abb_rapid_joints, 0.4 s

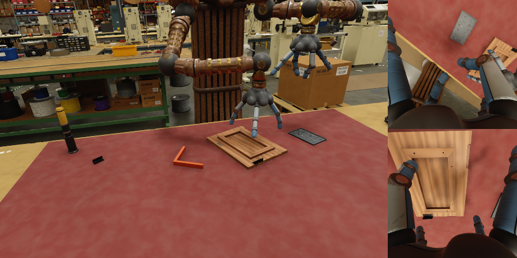R joints 27 63 -88 96 64 -95 3, 645 -19 101, -2 -1 -100, 43 90 -2, 195, tips 0 -111 179, 145 0 158, 0 109 179, -145 0 158. L joints 57 87 -87 124 88 -94 -113, 565 233 295, 0 0 -100, 100 0 0, 40, tips 0 30 179, 146 0 158, 0 -30 179, -146 0 157. Torso joints 360. Base. Camera 1595 -454 589, -89 13 -44, 17 98 -5
T_ROB_R: MoveAbsJ [27.0,62.7,-88.1,95.9,63.8,-95.4,3.0], vmax, fine, tool0;
T_ROB_R: g_MoveTo 195.4;
T_ROB_R: Set_thumb [0.0,-110.7,179.0];
T_ROB_R: Set_index [144.8,0.2,158.4];
T_ROB_R: Set_middle [-0.3,109.2,178.9];
T_ROB_R: Set_ring [-145.0,0.1,158.4];
T_ROB_L: MoveAbsJ [57.1,86.6,-87.4,123.8,88.4,-94.0,-113.3], vmax, fine, tool0;
T_ROB_L: g_MoveTo 40.2;
T_ROB_L: Set_thumb [0.0,29.9,178.8];
T_ROB_L: Set_index [145.8,0.1,157.7];
T_ROB_L: Set_middle [0.1,-29.9,178.9];
T_ROB_L: Set_ring [-146.3,0.1,157.1];
Set_torso [359.8];
Set_base [0.0,0.0,0.0];

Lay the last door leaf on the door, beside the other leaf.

T_ROB_R: MoveAbsJ [28.3,62.8,-88.5,96.3,63.9,-95.3,2.8], vmax, fine, tool0;
T_ROB_R: g_MoveTo 181.0;
T_ROB_R: Set_thumb [0.0,-98.7,179.0];
T_ROB_R: Set_index [146.1,0.2,157.2];
T_ROB_R: Set_middle [-0.3,98.5,178.8];
T_ROB_R: Set_ring [-145.5,0.1,157.8];
T_ROB_L: g_MoveTo 40.3;
T_ROB_L: Set_thumb [0.0,29.1,179.0];
T_ROB_L: Set_middle [0.1,-30.1,178.7];
T_ROB_L: Set_ring [-147.2,0.1,156.5];
